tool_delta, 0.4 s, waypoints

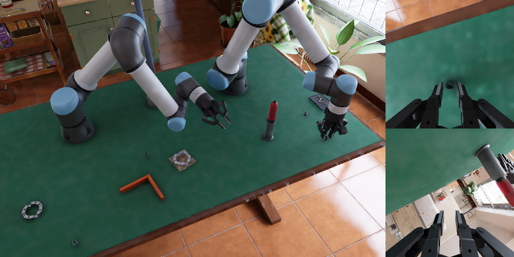R 99 942 979, 63 31 -71, 75 -49 45, 22. L 566 1029 975, 0 100 0, -99 0 -13, 26. Camera 1825, -3 71 71, 100 4 0

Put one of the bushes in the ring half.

R500500500 L501501502
